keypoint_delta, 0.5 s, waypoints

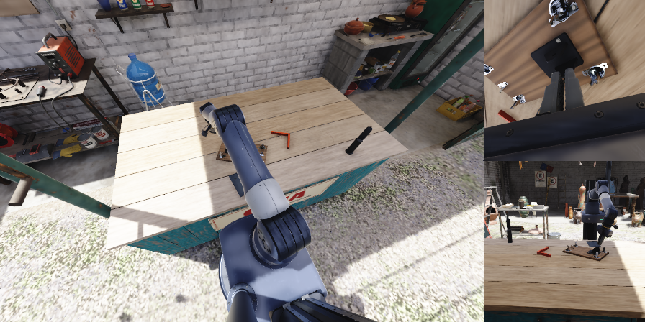R -104 743 669, 30 95 -2, -84 27 46, 6. Base. Camera 1604, 0 82 57, 100 0 0

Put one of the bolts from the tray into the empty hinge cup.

R490519519475509538492496544 B500500500
